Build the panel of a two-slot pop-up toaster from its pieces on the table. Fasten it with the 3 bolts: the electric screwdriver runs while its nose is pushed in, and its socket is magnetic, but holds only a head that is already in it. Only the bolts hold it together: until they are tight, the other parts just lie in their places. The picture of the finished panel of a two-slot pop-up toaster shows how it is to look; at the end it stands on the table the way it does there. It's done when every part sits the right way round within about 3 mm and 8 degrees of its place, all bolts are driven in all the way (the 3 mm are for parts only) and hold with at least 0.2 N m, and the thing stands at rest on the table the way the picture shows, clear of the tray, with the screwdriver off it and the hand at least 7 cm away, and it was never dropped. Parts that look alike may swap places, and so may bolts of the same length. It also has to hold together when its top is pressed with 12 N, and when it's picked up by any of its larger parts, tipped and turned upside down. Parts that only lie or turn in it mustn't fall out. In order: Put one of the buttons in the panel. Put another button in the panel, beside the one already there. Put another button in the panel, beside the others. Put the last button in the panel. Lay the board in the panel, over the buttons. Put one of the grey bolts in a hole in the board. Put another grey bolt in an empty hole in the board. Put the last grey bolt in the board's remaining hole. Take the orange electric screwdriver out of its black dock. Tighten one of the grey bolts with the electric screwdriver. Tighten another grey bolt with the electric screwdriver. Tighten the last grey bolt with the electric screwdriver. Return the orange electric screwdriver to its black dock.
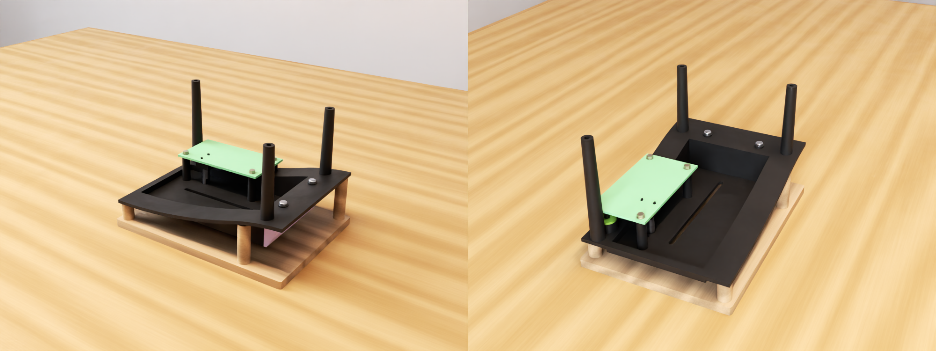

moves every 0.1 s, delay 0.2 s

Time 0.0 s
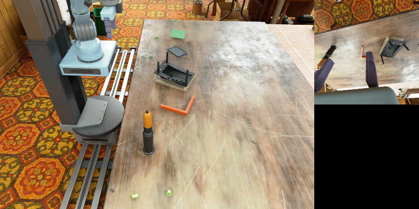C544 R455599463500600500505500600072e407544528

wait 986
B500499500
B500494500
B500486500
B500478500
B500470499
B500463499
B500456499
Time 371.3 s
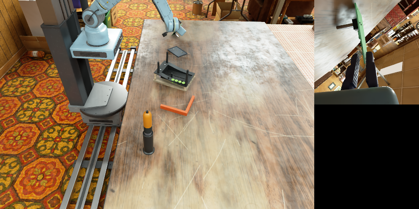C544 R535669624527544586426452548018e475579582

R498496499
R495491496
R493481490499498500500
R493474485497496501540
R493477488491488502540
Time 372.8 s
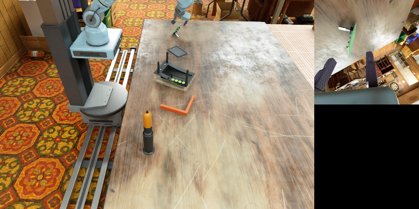C544 R528657622472587541405468503066e471572602

R495500506480476491500
R495500505481476489500
R496500505482476488500
R496501505482477487500
R495501505483478486500
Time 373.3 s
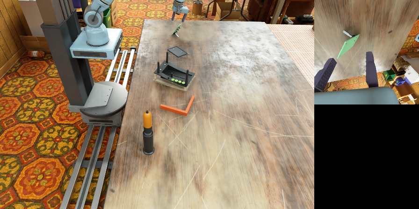C544 R525657624480598495407479470066e464567617

R494500505484478484500
R495499505484478483500
R495499505485478481500
R495500505487479480500
R495501504490482482500
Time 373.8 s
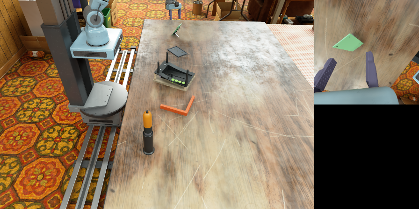C544 R523657626517591464422490438066e450560629

R497503503493485485500
R498504502494487487500e481504532
R501510501495490490500
R507521499497494493500
R510523496499497496500
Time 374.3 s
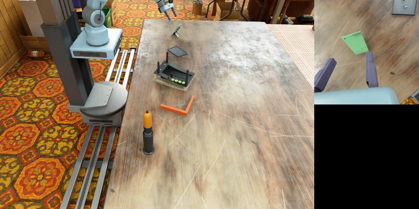C544 R521658628554575461442499418066e440560645

R507517497
R503509497500500500500
hold
hold
hold
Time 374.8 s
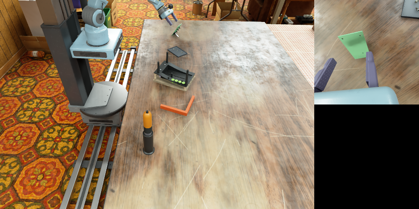C544 R525667626559571462446500416066e443568654

R501500500
hold
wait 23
R501501500
R502504499
R505509496
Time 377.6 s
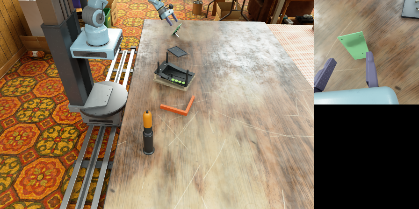C544 R525667626559571462446500416066e444568654

R508515493
R510518493
R509516494499500500500
R508512495
R506508496
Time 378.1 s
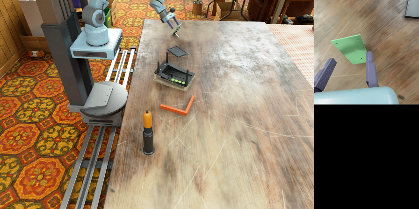C544 R529674624559571462446500416066e450574657

R503505497500499500488
hold
R500500500
hold
R500500500500500500492
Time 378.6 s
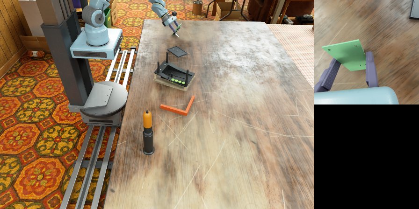C544 R531677622559571462446500416054e453575655

hold
hold
R500500500500500500490
hold
hold
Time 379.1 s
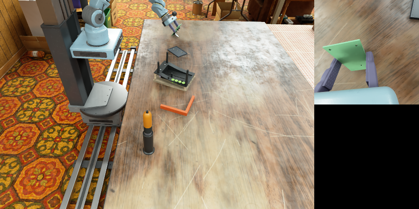C544 R531677622559571462446500416052e453575655

hold
hold
hold
Re510489473
hold
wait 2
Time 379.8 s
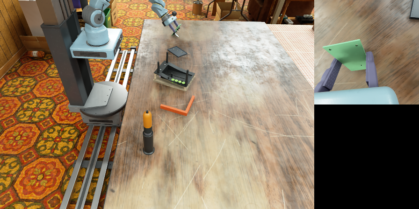C544 R531677621559571462446500416052e456573648

hold
hold
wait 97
R500499500
R501495500
R501488499500501500500
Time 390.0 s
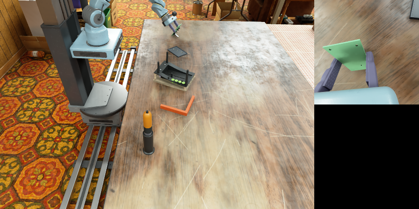C544 R531677622559571462446500416052e456573648

R500477496501503501500e489484488
R499468490502506502500
R497471477503515503500e495478464
R496480467505522505500
R496485459507527507500
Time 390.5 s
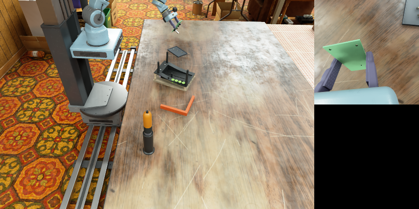C544 R531666619555573459440500420052e452564639

R496486457508529507500
R498487456509529506500
R499486455510530505500
R498487455510530503500
R496489456510530502500
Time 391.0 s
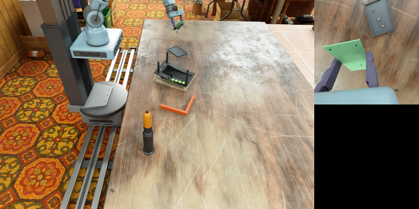C544 R529658596522584450408500461052e457561619

R496492456510530501500
R498495455510530500500
R498497455510530499500
R498499456510530498500
R497499456509530496500
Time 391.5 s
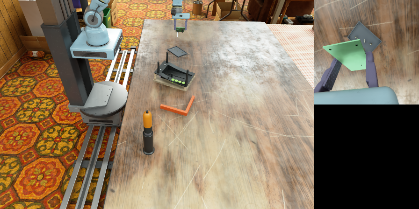C544 R528653572494593464401500517052e463564603

R497500456509530495500
R497499455508530494500
R497499455507530493500
R497499456507529492500
R497499456506530491500
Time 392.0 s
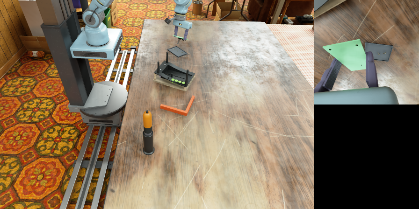C544 R526653548488598486426500568052e466569586

R497501456505530491500
R497502458504530490500
R497505457503530490500e500508480
R497505456501530490500
R497505455500530490500
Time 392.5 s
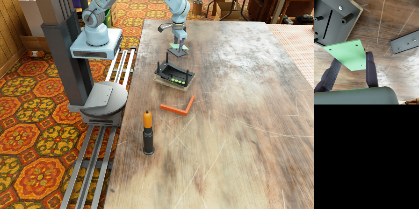C544 R525653524502600500475500597052e465573571

R497504454499529489500
R498506455498529490500
R499507457497528491500
R502514468497520493500
R505524481498510496500
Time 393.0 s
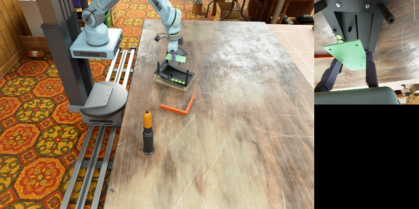C544 R524656499519598493531500595052e466579562

R507524492499504499500
R506517497
R503509499
hold
hold
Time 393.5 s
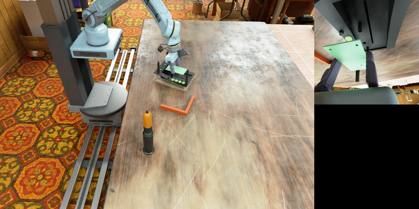C544 R526666492522597488544501590052e469586558

hold
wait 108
R501503499
R502507499
R503510499
R503510499500500499500
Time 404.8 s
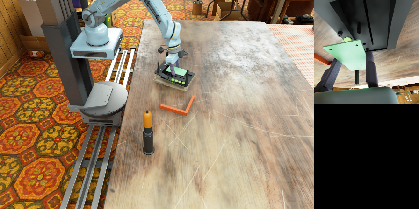C544 R527667492522597488544501590052e470587557

R503509498
R502508499
R502505500
hold
hold
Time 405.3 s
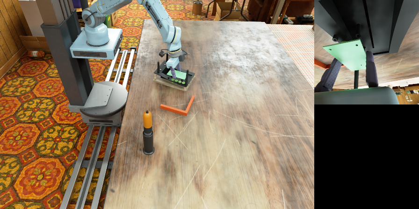C544 R528672491523597488544500590052e471590556

hold
Re497499497
hold
hold
hold
hold
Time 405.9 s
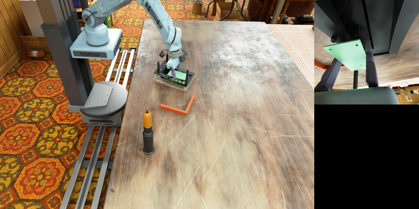C544 R528672491523597488544500590052e470589555

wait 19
R500501500
R500502500
R500504500
R500504500
R500505500
R500505500
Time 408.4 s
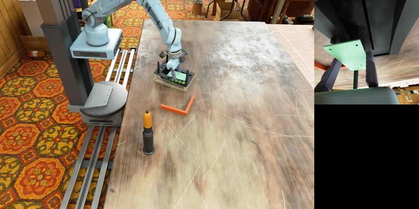C544 R528674491523597488544500590052e471590555

R500505500
R500504500
R500503499
hold
R500500500
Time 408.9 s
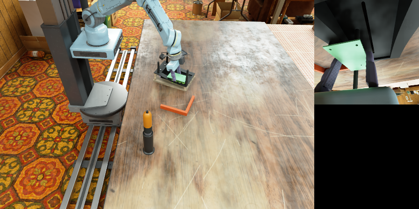C544 R528676491523597488544500590052e471591554

hold
hold
Re495498494
hold
hold
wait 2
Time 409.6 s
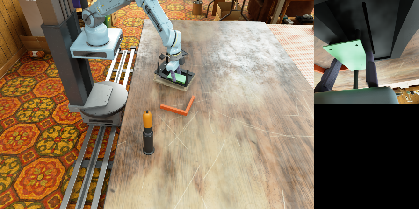C544 R528676491523597488544500590052e470590553

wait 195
R500500500500500500515
R500500500500500500509
hold
hold
hold
R500498501
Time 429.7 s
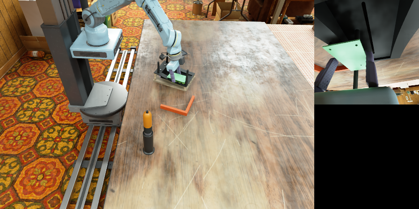C544 R528676491523597488544500590061e470590553

R501495502
R501489502
R501482501
R500472500
R500464500
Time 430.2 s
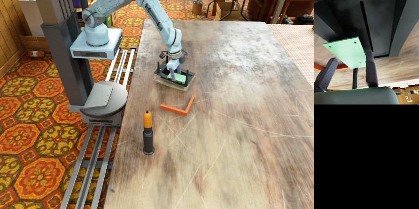C544 R528673492523597488544500590061e469588554

R500463500
R500468500
R500476500
R500485500
R501492500
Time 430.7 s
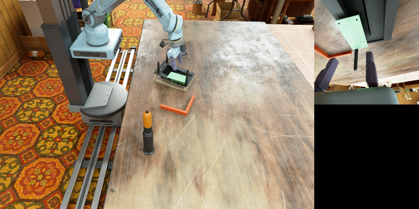C544 R528655492523597488544500590061e465582557

hold
hold
hold
Re494498494
hold
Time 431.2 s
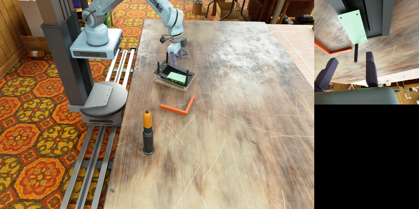C544 R529652492523597488544500590061e465582557

hold
hold
hold
B500495500
B501483500
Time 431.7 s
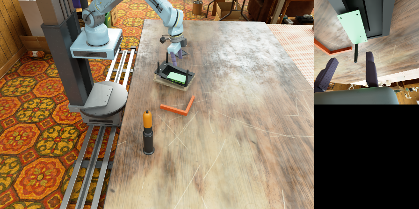C544 R529652492523597488544500590061e464581556

B502467500
B501455500
B501448500
B502447499
B502450499
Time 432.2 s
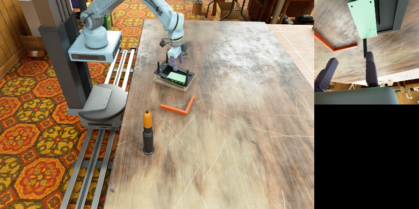C544 R528652476523597488544500590061e463581537

B502459500
B501473500
B500489500
hold
hold
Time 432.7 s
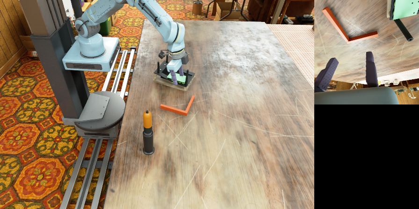C544 R527652454523597488544500590061e462581518

hold
hold
hold
hold
hold
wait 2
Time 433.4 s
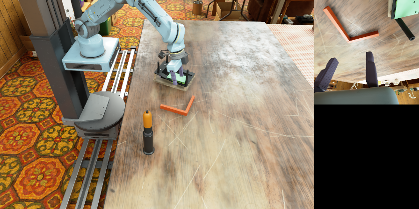C544 R527652455523597488544500590061e462581519

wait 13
R500499503500498500500
R500498509500494500500
R502496520500487501500
R504495531501480502500
R506494540501474502500
R506493544500471502500
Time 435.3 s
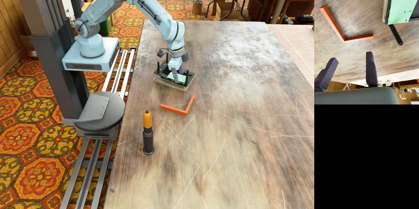C544 R528650463523597493527500596061e460577521

R506492546500469503500
R505493547500468503460
R505496546500469502460
R505497546500469502460
R505498546499469503470
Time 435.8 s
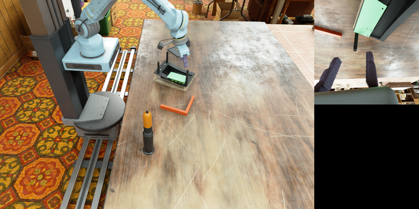C544 R530647488520598505470501595040e457570528

R505498546499468503500
R506499546499469502500
R506500545498469502500
R505502546498469502500
R506504545498469501500
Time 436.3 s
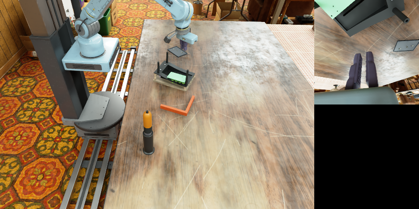C544 R533646513510599511421501562010e457567534

R505508544498469501500
R505511545498469501500
R505513545498470501500
R504515546498469500500
R504518545498470500500
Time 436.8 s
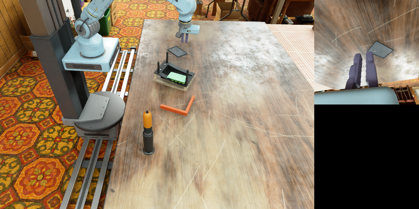C544 R536651538501599510400500507010e461568541

R505521544498470500500
R505525541498472499500
R505527537498474499500
R504529526499482499500
R503531514500491499500
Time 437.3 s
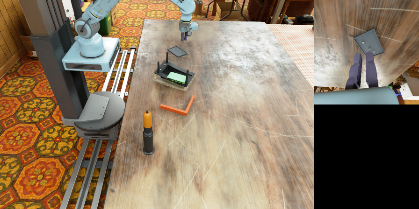C544 R538663561497600505411500454010e469573549

R501527505500497500500
R500520501
R500511500
R500504500
hold
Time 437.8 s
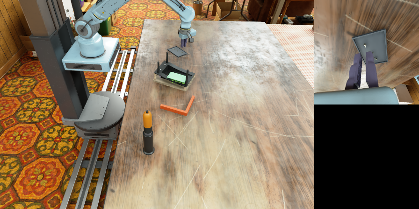C544 R539676564497600505415500447010e474579549

hold
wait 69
R500502500500499500500
R500506500500498500500
R499512501500496500500
R499519502500493500500
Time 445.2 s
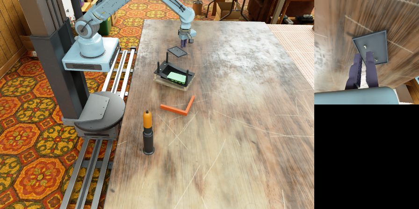C544 R539677565497600505416500446010e474580549

R500521502500493500500
R500517501500496500500
R499512500500498499500
R499508500
R500504500500500500503
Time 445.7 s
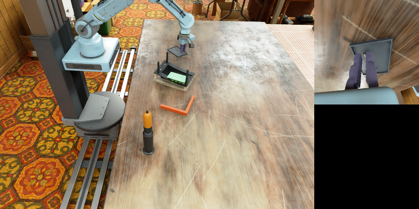C544 R539685565497600505421500438010e478584549

R500502500500500500503
R500501500500500500496
hold
hold
hold
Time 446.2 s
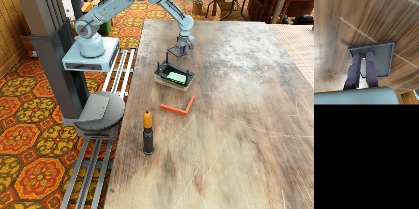C544 R539687565497600504421501438006e478585549

R500501500500500500497
hold
hold
hold
hold
